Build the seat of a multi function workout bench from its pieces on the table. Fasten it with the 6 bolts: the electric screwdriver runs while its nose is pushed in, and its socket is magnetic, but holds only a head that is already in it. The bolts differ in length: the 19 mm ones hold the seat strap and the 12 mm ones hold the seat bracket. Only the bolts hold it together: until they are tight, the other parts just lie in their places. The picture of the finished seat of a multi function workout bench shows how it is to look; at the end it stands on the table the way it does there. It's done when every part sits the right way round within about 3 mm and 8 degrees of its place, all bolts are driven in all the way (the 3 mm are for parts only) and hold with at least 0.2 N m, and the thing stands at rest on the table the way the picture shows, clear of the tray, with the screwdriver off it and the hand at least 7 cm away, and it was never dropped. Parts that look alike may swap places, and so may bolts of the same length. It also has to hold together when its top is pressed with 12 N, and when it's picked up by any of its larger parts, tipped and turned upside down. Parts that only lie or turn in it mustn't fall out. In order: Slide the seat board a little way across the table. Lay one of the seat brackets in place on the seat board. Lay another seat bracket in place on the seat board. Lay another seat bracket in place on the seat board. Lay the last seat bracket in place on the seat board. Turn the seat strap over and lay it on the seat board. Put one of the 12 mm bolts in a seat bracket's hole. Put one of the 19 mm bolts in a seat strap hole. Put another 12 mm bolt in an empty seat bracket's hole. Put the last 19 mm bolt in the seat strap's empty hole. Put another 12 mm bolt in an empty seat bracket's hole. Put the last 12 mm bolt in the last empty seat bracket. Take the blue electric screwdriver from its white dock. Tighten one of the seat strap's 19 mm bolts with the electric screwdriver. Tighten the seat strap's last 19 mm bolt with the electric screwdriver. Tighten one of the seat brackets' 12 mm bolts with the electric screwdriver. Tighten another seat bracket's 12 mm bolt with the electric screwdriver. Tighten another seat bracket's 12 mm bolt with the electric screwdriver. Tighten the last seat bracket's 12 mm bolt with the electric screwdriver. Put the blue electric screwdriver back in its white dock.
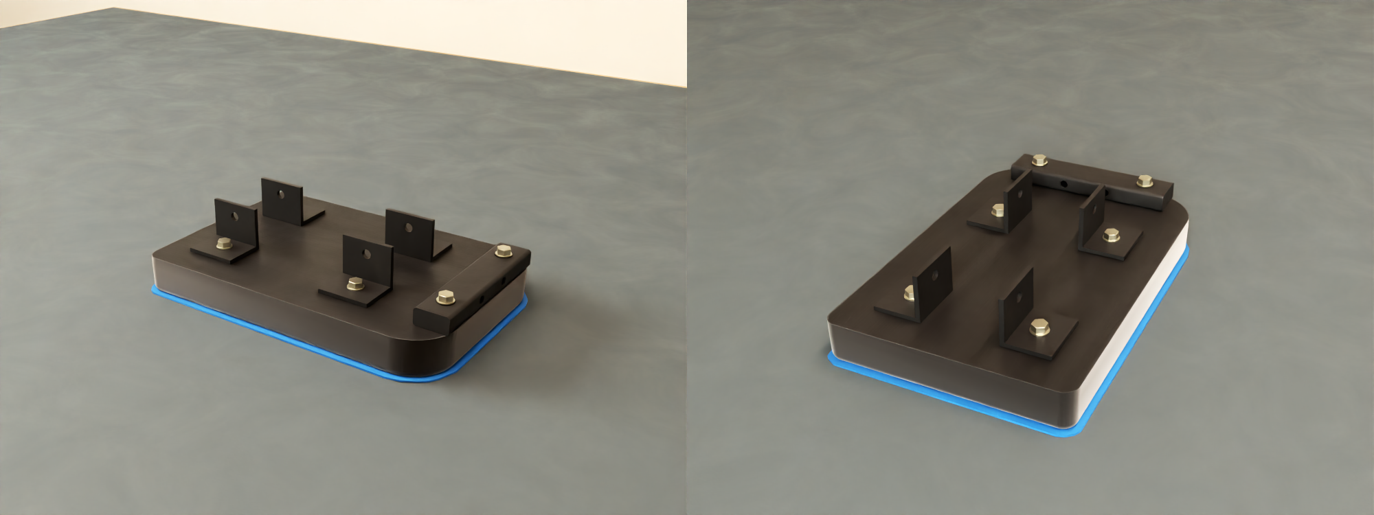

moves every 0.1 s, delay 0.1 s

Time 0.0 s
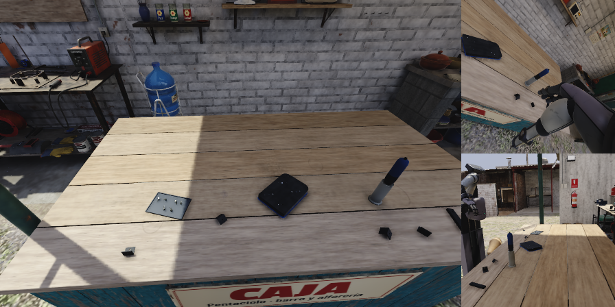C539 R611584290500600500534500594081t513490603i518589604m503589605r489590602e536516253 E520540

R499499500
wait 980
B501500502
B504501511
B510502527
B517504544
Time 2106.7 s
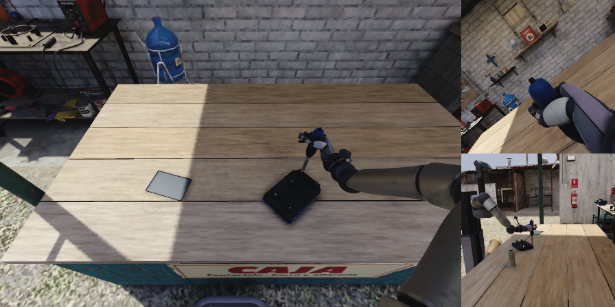C550 R557619369413501549549503587000t512540601i517539604m504539602r491534598e590561282 E500550

hold
hold
hold
hold
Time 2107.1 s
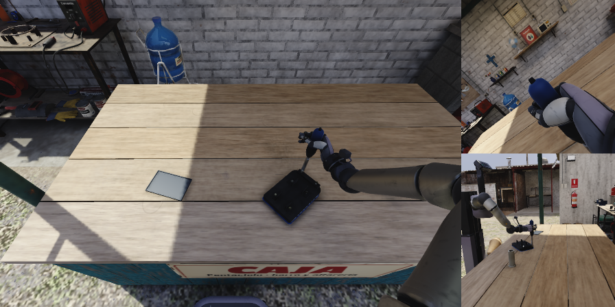C550 R557619369413501549549503587000t512540601i517539604m504539602r491534598e590561282 E500550

hold
hold
hold
hold
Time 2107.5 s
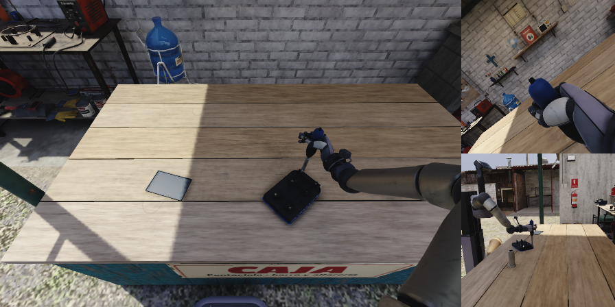C550 R557619369413501549549503587000t512540601i517539604m504539602r491534598e590561282 E500550

hold
hold
hold
hold
R499498498
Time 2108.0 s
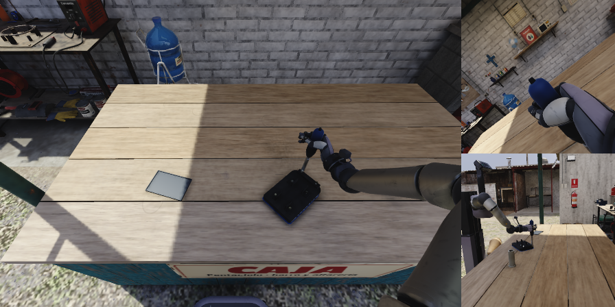C550 R557619369413501549549503587000t512540601i517539604m504539602r491534598e590561282 E500550

hold
hold
R498498498
hold
hold
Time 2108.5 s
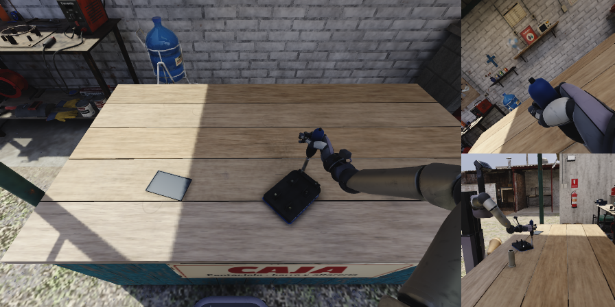C550 R557618369413501549549503587000t512540601i517539604m504539602r491534598e590561282 E500550

hold
hold
hold
hold
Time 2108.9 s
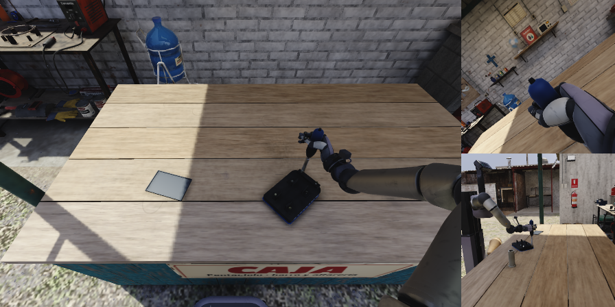C550 R557618369413501549549503587000t512540601i517539604m504539602r491534598e590561282 E500550

hold
hold
hold
hold
hold
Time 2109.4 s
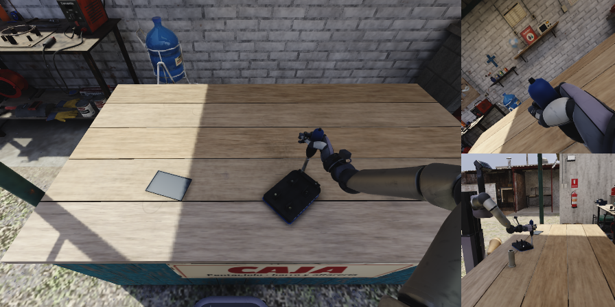C550 R557618369413501549549503587000t512540601i517539604m504539602r491534598e590561282 E500550

hold
hold
hold
hold
hold
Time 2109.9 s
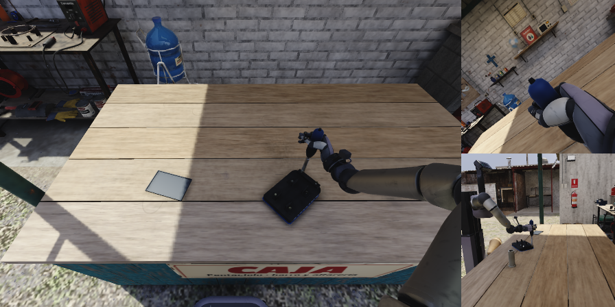C550 R557618369413501549549503587000t512540601i517539604m504539602r491534598e590561282 E500550

hold
hold
hold
hold
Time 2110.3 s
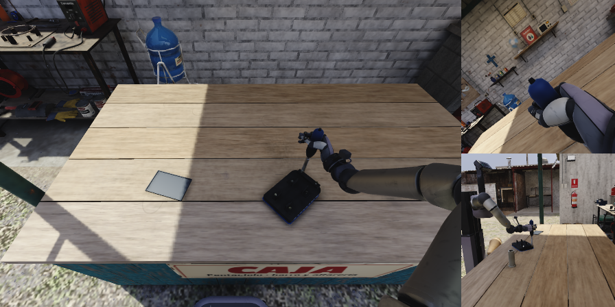C550 R557618369413501549549503587000t512540601i517539604m504539602r491534598e590561282 E500550

hold
hold
hold
hold
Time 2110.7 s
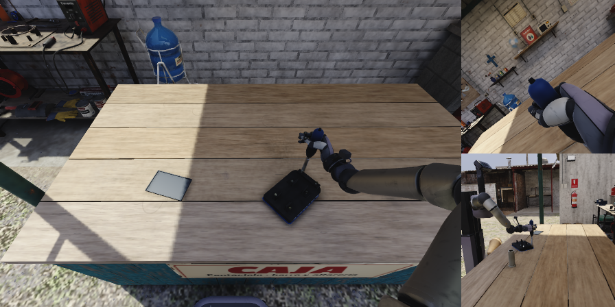C550 R557618369413501549549503587000t512540601i517539604m504539602r491534598e590561282 E500550

hold
hold
hold
hold
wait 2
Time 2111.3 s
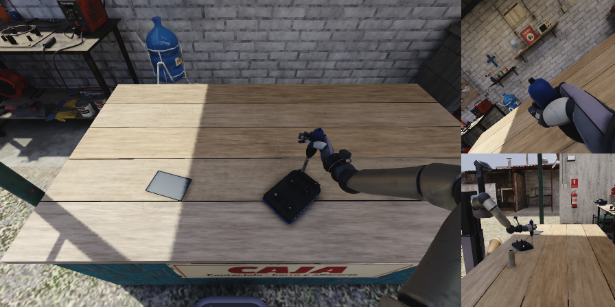C550 R557618369413501549549503587000t512540601i517539604m504539602r491534598e590561282 E500550

hold
hold
hold
hold
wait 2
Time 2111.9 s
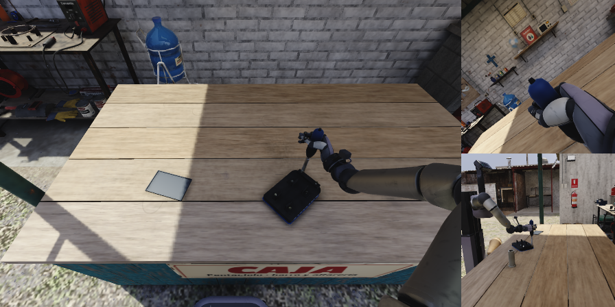C550 R557618369413501549549503587000t512540601i517539604m504539602r491534598e590561282 E500550

hold
Rr500500501
hold
Rr500499500
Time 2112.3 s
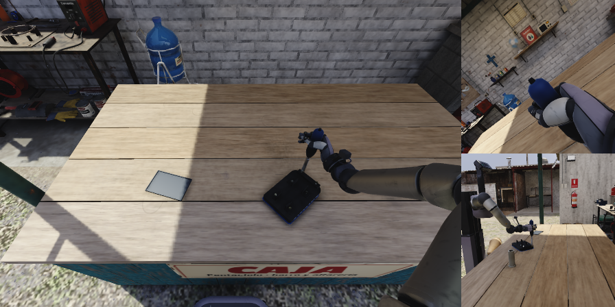C550 R557618369413501549549503587000t512540601i517539604m504539602r490535599e590561282 E500550

Rr501498499
hold
hold
Rr500498498
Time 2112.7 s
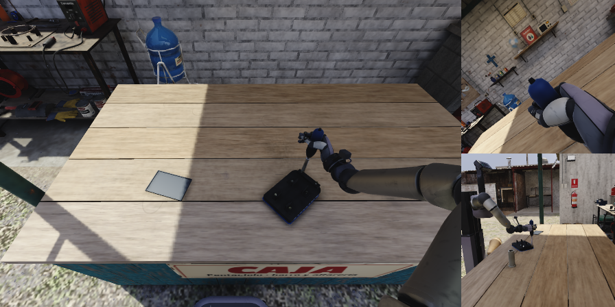C550 R557618369413501549549503587000t512540601i517539604m504539602r491534599e590561282 E500550

hold
Rr500499499
Rr500501501
hold
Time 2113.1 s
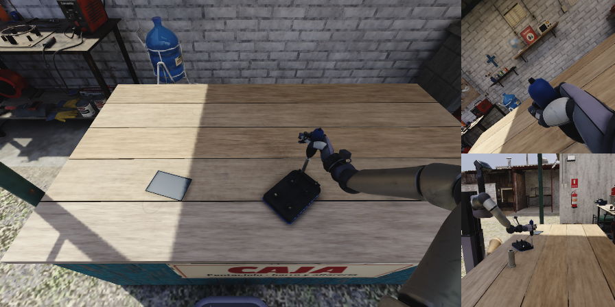C550 R557618369413501549549503587000t512540601i517539604m504539602r491534598e590561282 E500550

hold
Rr500499499
hold
hold
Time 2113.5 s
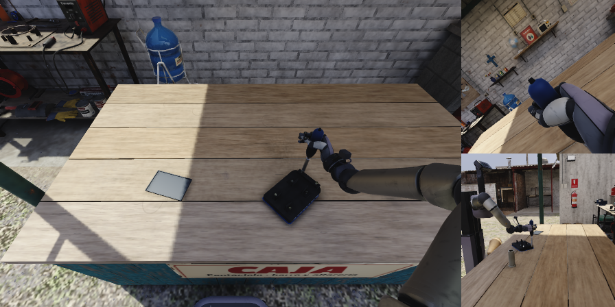C550 R557618369413502549549503587000t512540601i517539604m504539602r490534598e590561282 E500550

hold
Rr500500501
hold
hold
Rr501498499
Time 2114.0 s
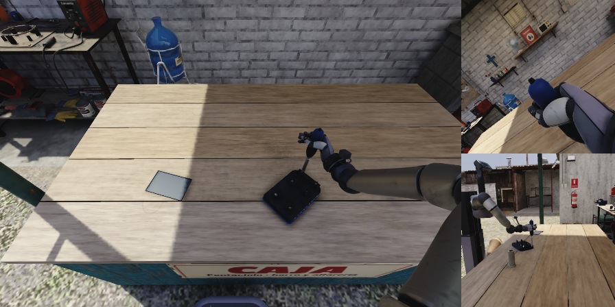C550 R557618369413501549549503587000t512540601i517539604m504539602r490535599e590561282 E500550

hold
hold
Rr501498499
hold
Rr500498498
